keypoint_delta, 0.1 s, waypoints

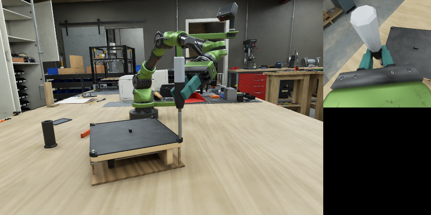R 50 77 561, -61 55 -57, -68 0 73, 28. Camera 301, -1 20 98, 100 3 0

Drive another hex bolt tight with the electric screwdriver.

R501502499479502522518502482
